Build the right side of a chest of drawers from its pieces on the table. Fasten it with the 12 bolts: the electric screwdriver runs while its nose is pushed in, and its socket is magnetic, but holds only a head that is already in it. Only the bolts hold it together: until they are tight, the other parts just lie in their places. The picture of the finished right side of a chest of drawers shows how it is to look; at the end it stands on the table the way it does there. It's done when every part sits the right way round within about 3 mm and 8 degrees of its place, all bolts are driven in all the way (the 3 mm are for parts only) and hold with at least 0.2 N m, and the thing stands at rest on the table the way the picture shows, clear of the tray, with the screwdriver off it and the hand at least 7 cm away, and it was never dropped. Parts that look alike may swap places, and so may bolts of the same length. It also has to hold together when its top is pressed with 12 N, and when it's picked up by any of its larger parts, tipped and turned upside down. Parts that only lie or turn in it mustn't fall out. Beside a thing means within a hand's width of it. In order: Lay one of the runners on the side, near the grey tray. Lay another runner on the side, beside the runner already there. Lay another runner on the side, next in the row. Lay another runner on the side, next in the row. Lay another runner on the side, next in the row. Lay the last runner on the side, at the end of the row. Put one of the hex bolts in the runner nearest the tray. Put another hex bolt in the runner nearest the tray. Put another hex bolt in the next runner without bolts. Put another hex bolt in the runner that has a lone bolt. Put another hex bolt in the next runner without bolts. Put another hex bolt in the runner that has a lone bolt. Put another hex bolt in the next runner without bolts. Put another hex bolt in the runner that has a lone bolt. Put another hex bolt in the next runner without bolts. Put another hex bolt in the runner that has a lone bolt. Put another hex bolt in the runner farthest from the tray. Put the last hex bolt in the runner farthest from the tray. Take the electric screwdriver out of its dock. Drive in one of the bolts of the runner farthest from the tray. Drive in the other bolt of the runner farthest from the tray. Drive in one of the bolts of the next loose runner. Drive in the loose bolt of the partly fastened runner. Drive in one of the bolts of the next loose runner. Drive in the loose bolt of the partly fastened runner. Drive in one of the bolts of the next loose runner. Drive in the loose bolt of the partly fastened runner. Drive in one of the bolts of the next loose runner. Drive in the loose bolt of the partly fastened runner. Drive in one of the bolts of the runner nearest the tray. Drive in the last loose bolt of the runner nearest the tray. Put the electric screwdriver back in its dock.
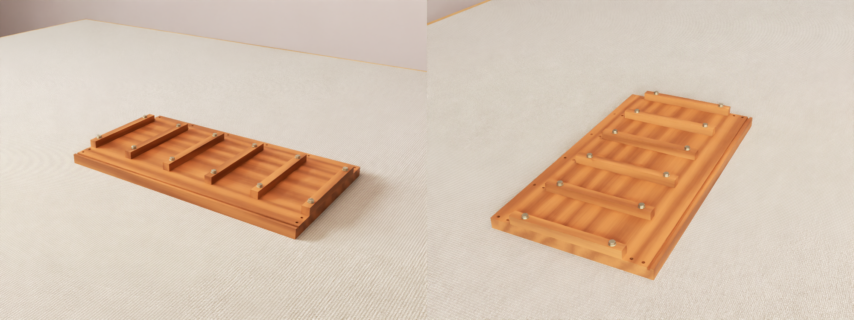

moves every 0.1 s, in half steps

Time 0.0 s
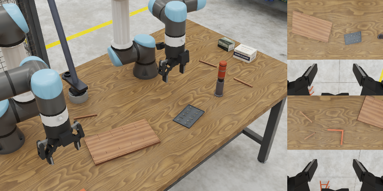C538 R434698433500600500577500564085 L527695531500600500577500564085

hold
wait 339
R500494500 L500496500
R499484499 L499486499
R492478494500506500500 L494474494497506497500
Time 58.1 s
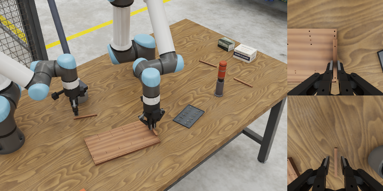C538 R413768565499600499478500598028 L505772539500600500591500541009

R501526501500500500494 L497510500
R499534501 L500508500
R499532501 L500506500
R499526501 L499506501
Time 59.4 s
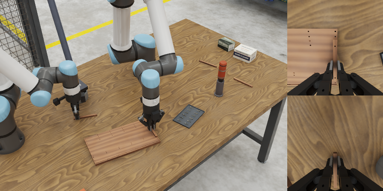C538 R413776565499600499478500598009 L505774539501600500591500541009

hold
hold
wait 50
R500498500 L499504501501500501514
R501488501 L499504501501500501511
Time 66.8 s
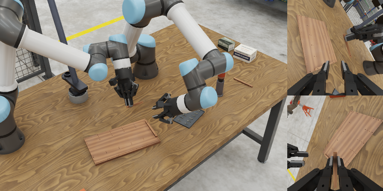C538 R482740543516581443418543538009 L509741531430559541495439579030

R554500469480476500500 L490506552534454511500
R540504478490488499500 L483510551530460510500
R524506485 L479510547524468507500
R511504492 L480510534513480504500
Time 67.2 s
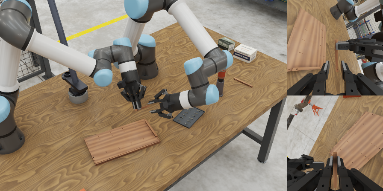C538 R489741539521577440416546529009 L505743541417547530480424561030

L484508521504492501500
L491504511
hold
L500500500500500500500
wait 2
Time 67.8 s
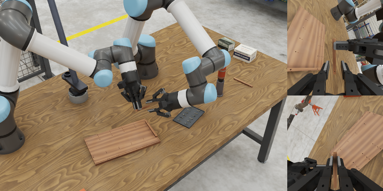C538 R490741539521577440416546529009 L503744543416546529479423560030

hold
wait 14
L497502500500500500495
L490506501
L486510503
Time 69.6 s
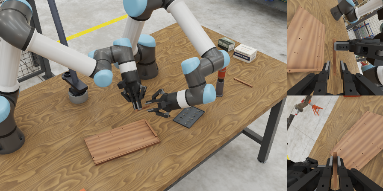C538 R490741539521577440416546529009 L502745543416546529479423560025

L484510504501500499497
L484508504
L484508504
L489506503
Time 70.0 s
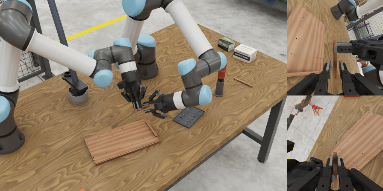C538 R490741539521577440416546529009 L498747544416546529478423560022

hold
hold
L500500500500498500478
hold
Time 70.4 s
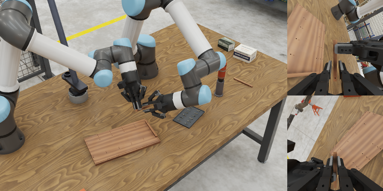C538 R490741539521577440416546529009 L498747544416546529478423560009

hold
hold
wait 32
R500500500499500501517
hold
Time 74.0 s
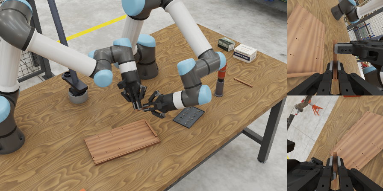C538 R490741539521577439416546529017 L498747544416546529478423560009

R500500500500500500500
hold
R499494504
R494486511
